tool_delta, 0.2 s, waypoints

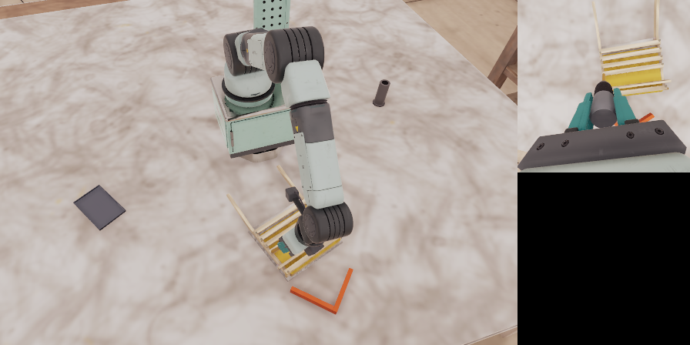R 77 824 442, -24 92 30, 79 0 62, 36. Camera 1010, 0 78 62, 100 0 0

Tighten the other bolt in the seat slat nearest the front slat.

R506499480500490500465
